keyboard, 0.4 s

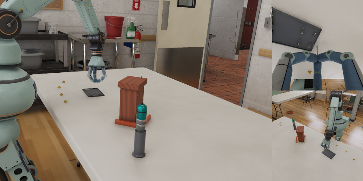R -205 410 1443, 3 97 -23, 32 -22 -92, 0, tips 0 -8 132, 8 4 132, -7 4 132. Base. Camera 494, 2 29 96, 100 -6 0

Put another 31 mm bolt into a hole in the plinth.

> d31 r31 s39 k9 q12 l1 x1
